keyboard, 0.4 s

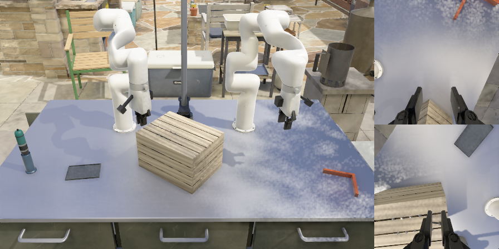R -192 720 1185, -1 100 -1, -70 0 71, 16. L 419 727 1183, 0 100 0, 18 0 -98, 50. Camera 976, 0 53 85, 100 0 0

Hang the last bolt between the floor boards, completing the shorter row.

R> d17 f26 q5 x3
